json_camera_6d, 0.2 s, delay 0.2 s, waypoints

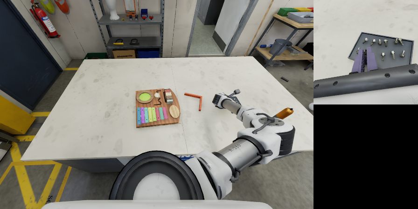R 530 -32 834, 73 -2 69, 52 67 -53, 8. Base. Head 0 52. Camera 666, 0 -62 -79
{"arm": {"position": [0.530, -0.032, 0.834], "rotation": [0.450, -0.742, -0.497, 0.521, 0.670, -0.528], "gripper": 0.008}, "base": [0.000, 0.000, 0.000], "head": [-0.001, 0.907]}

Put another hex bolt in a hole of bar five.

{"arm": {"position": [0.486, -0.048, 0.807], "rotation": [0.473, -0.794, -0.381, 0.581, 0.607, -0.543], "gripper": 0.007}, "base": [0.000, 0.000, 0.000], "head": [-0.017, 0.907]}
